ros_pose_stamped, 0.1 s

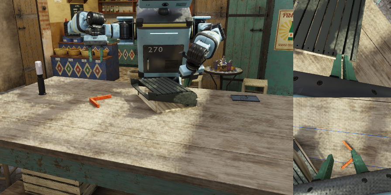R 486 -372 254, 26 0 -97, 0 -100 0, 44. L 561 91 140, -53 -11 -84, -35 93 10, 6. Base. Camera 1846 -111 498, -95 0 -32, 0 100 -1
right_pose: {position: {x: 0.4861, y: -0.3725, z: 0.2537}, orientation: {x: -0.991, y: 0.000, z: -0.132, w: 0.000}}
right_gripper: {position: 0.0445}
left_pose: {position: {x: 0.5607, y: 0.0909, z: 0.1398}, orientation: {x: 0.185, y: -0.941, z: 0.000, w: 0.282}}
left_gripper: {position: 0.0060}
base: {forward: 0.0000, left: 0.0000, turn_left: 0.000}

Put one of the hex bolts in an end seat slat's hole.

right_pose: {position: {x: 0.4854, y: -0.3709, z: 0.2547}, orientation: {x: -0.991, y: 0.000, z: -0.132, w: -0.001}}
left_pose: {position: {x: 0.5604, y: 0.0924, z: 0.1404}, orientation: {x: 0.185, y: -0.941, z: 0.002, w: 0.282}}
left_gripper: {position: 0.0002}
base: {forward: 0.0007, left: -0.0064, turn_left: -0.011}
